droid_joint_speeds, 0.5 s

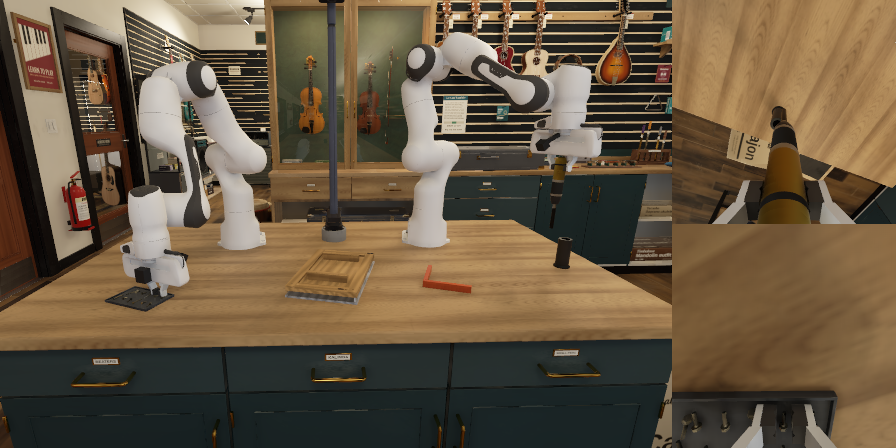R joints -31 27 11 140 -21 14 -156, 509 -488 16, 0 0 -100, 41 91 0, 11. L joints -36 -22 -12 142 -5 60 -111, 337 682 325, 0 0 -100, -92 -40 0, 31. Camera 1476 -18 463, -97 2 -26, 2 100 -1

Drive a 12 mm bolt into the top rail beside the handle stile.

[-0.09, 0.01, 0.07, -0.01, -0.12, 0.02, 0.08, 1.00, 0.00, 0.00, 0.00, 0.00, 0.00, 0.00, 0.00, 1.00]
